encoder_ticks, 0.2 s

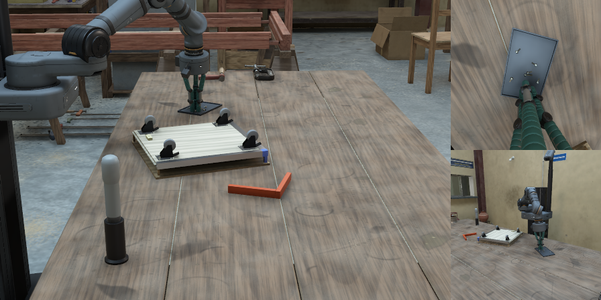R joints -2 -50 59 71 -7 51 -81, 504 414 17, 0 13 -99, 91 42 6, 9. Torso joints 694. Base. Camera 570 -1854 649, 2 94 -33, 100 -2 -1
2020,1480,2715,2856,1963,2630,1129,9,694,0,0,2048

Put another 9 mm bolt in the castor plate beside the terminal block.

2020,1480,2710,2857,1962,2635,1128,7,694,0,0,2048
